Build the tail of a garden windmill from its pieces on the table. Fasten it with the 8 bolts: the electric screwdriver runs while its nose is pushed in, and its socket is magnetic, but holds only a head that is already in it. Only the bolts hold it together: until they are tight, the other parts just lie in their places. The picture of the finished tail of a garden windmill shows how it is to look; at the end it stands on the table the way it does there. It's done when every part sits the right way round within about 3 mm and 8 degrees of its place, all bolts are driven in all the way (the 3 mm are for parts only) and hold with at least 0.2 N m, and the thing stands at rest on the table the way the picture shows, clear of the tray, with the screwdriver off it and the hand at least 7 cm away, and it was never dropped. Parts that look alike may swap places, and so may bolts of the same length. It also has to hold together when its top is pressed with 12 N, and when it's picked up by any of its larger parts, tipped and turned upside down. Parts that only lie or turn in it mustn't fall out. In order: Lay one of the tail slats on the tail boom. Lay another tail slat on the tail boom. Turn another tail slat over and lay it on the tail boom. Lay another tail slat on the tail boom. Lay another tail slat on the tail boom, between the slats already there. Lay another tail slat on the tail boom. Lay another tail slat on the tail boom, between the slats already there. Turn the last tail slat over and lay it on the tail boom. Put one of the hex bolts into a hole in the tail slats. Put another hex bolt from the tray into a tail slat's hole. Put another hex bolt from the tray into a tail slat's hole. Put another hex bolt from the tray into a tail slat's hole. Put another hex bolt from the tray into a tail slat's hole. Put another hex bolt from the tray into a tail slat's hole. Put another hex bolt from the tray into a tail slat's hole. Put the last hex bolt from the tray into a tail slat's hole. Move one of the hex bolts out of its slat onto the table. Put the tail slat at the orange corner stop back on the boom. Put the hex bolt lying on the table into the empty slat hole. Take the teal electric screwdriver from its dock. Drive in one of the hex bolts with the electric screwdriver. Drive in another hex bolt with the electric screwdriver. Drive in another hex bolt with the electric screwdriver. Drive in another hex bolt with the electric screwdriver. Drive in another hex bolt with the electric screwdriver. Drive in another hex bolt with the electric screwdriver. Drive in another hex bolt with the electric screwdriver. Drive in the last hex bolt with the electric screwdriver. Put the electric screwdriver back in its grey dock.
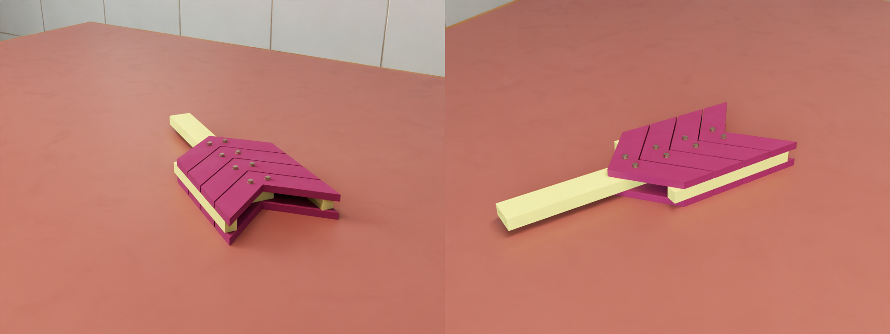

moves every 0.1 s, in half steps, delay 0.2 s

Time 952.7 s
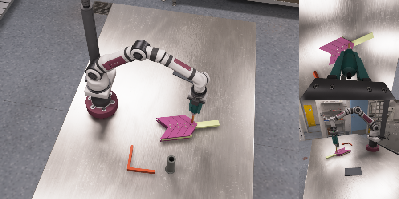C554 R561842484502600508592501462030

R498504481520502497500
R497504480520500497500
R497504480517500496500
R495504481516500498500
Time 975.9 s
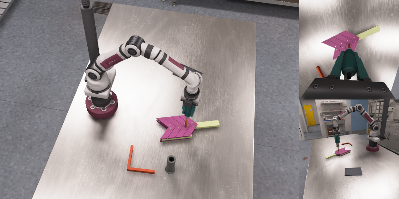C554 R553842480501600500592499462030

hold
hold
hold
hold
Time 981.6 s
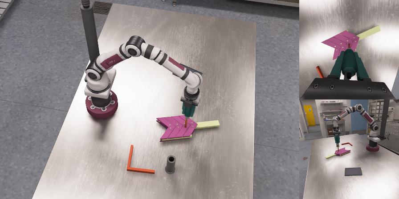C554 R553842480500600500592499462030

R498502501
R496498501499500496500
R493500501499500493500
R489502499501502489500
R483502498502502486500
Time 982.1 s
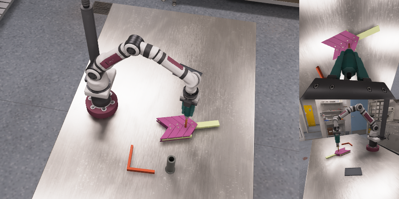C554 R552842480503600499592497462030

R480502498502500483500
R479502496502500483500
R479502496502500483500
R479504496503500482500
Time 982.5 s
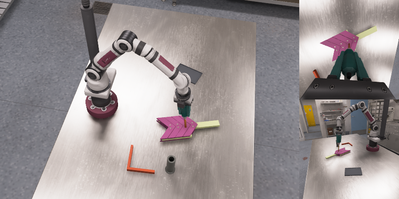C554 R549842480516599501591486461030

R480504498502500483500
R480504498502500486500
R482502497501500489500
R486498496501500494500
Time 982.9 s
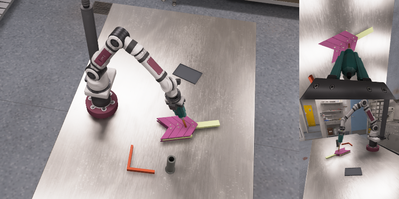C554 R544843479531595503588473461030

R493492498
R501486502498500501500
R507480502499500508500
R508482501498500514500
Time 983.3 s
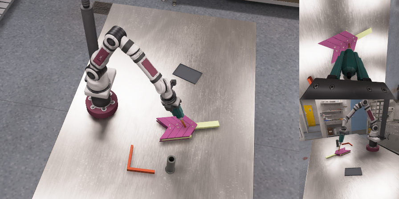C554 R542842479535594504587470461030

R506486501498500517500
R504490502498500520500
R503492500496500521500
R500492500496500521500
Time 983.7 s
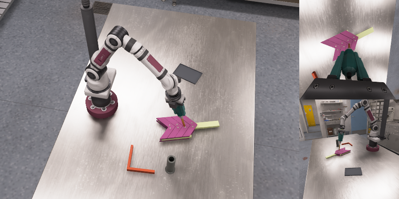C554 R544839479522598502590481461030

R499494498498500520500
R499498498499500518500
R500502500498500517500
R498504501499500511500
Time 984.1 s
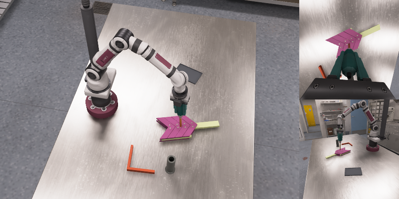C554 R544838479508600500592493461030

R498504501498500507500
hold
hold
hold
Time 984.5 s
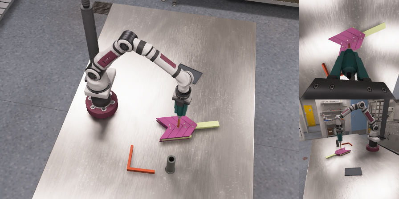C554 R543839479500600499592499461030

hold
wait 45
R499500498
R497502500
R497504500
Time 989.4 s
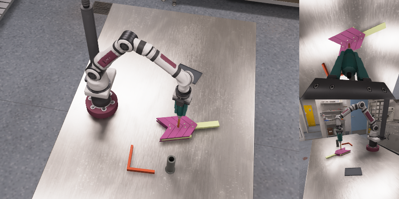C554 R544839479500600499592499461030

R500504500
R500504500
R498508501
R498510501
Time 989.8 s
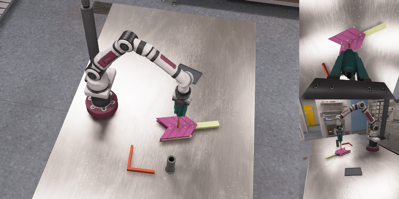C554 R543840479500600499592499461030

R498510501
R501512502
R500512500
R500512500
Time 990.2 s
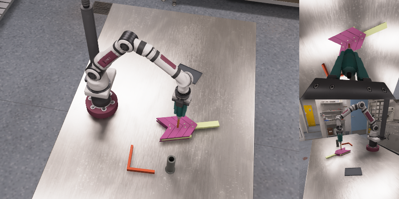C554 R543841479500600499592500461030

hold
R498512501
hold
hold
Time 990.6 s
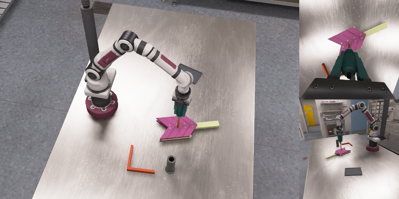C554 R543841479500600499592499461030

hold
hold
hold
hold
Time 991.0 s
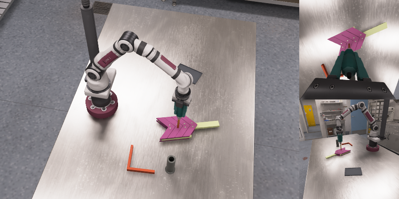C554 R543841479501600499592499461030

R500506500
hold
hold
R500508500
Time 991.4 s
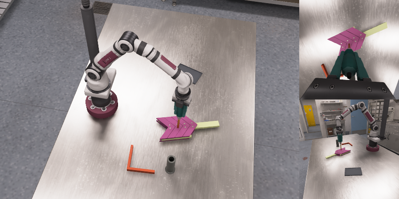C554 R543841479500600499592499461030

hold
hold
hold
hold
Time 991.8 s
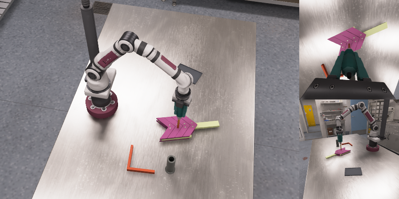C554 R543842479500600499592499461030

R498508501
hold
hold
R500508500
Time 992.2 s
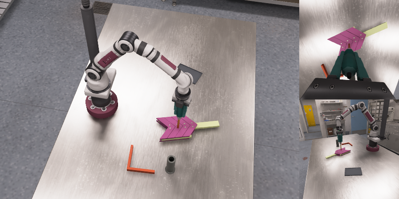C554 R543842479501600499592499461030

hold
hold
hold
R499508498
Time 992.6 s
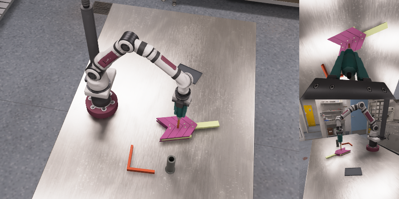C554 R543842479500600499592499461030

hold
R499508498
hold
hold
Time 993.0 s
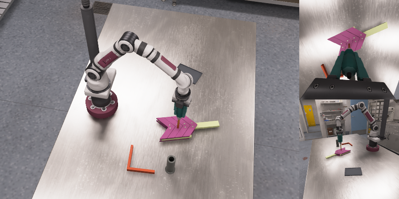C554 R543842479501600499592499461030

hold
R499508498
hold
R500508500
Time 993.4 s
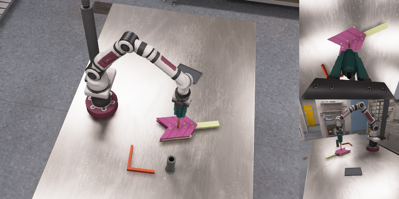C554 R543842479501600500592499461030

hold
hold
hold
R500508500
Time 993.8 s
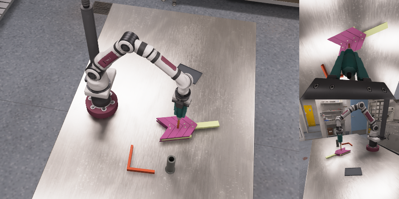C554 R543842479500600499592499461030

hold
hold
hold
hold
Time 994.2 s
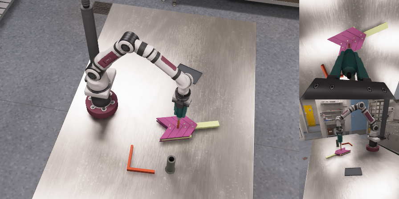C554 R543843479500600499592499461030

R500508500
hold
hold
hold
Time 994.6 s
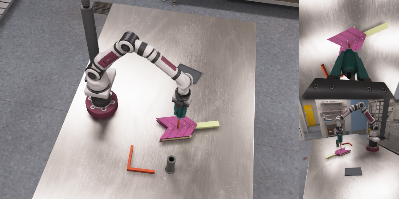C554 R543843479500600499592500461030

hold
hold
R500506500500500500500
hold
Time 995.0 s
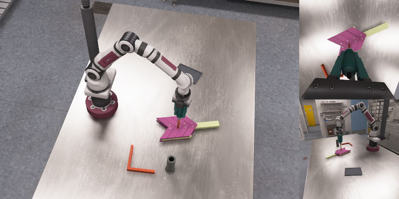C554 R543843479500600499592500461030

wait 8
R498506501
R497502500500500497500
R494498499501500494500
R490500497501500492500
R486502498503500488500
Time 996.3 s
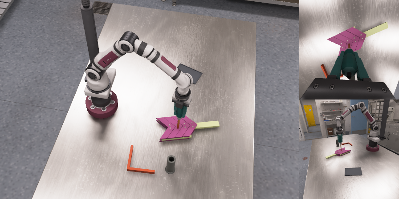C554 R543842479501600499592499461030

R482500497503500485500
R481502495502500483500
R479504496502502483500
R479504496501502482500
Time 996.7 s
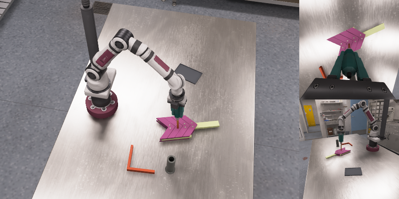C554 R540842479511599501592490462030

R479504496502500483500
R479506496502500483500
R480506498502500486500
R485502497501500492500
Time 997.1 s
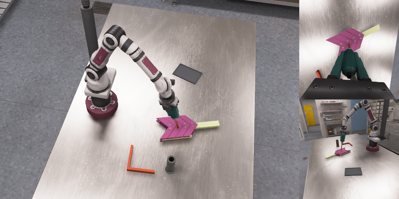C554 R536843478527596504589477461030

R489496499499500498500
R496490501498500504500
R504484502498500507500
R507480502499500511500
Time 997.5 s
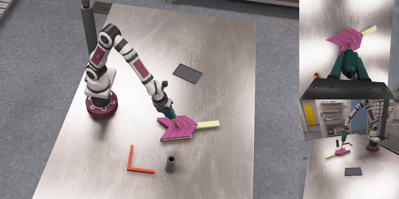C554 R532843478534594505587470461030

R507482502498500514500
R506486501498500517500
R504490502498500520500
R502492499496500521500
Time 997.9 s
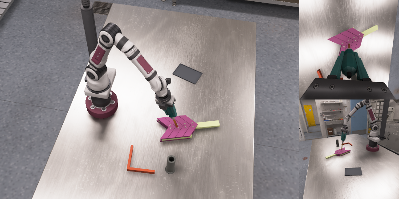C554 R533840478527596503589476461030

R499496498496500521500
R499498498498500520500
R497502500498500517500
R497504500497500512500
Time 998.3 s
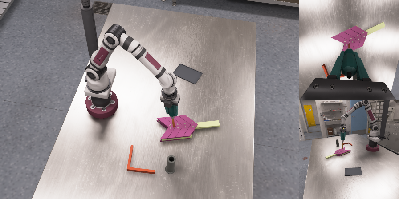C554 R534838478512599501592490461030

R499500498498500507500
R499500498499500506500
hold
hold
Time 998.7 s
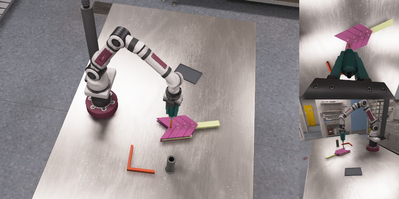C554 R533839478501600499592498461030

R500498500
hold
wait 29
R503500500
R504502502
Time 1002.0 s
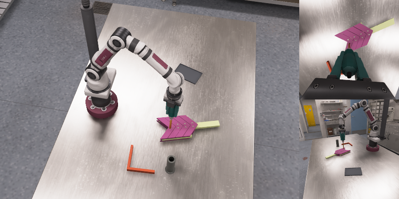C554 R533839477500600499592500461030

R504504502
R501506502
R501508502
R501508502
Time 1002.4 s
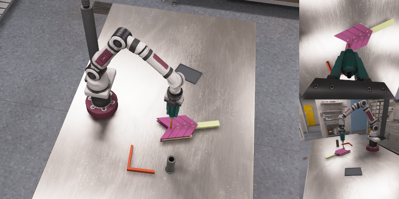C554 R534839478500600499592500461030

R500508500
R500508500
R500510500
R501510502
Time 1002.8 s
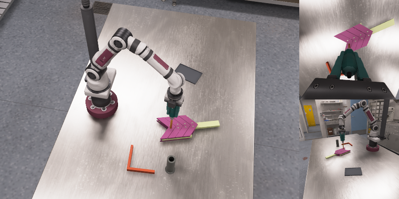C554 R534840478500600500592500461030

R500510500
R500510500
R498508501
R498508501
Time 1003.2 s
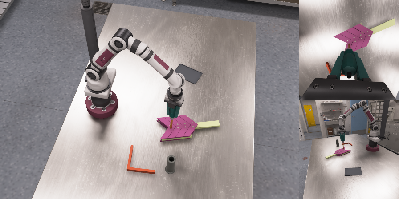C554 R535841478500600500592500461030

hold
R500508500
hold
R501508502
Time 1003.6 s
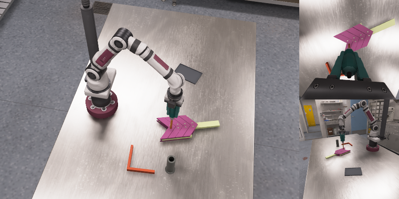C554 R534841478500600499592499461030

hold
hold
R498508501
hold
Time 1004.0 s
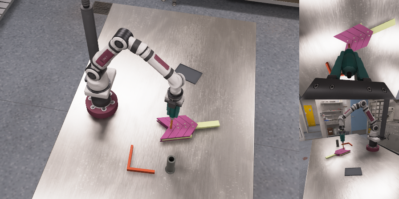C554 R535842478500600499592500461030

hold
hold
hold
hold
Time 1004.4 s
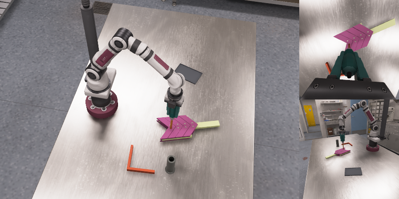C554 R534842478500600499592500461030

hold
hold
hold
R500506500
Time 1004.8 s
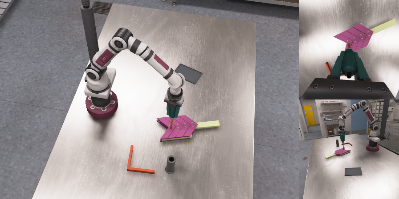C554 R534842478500600499592500461030

hold
R500508500
hold
hold
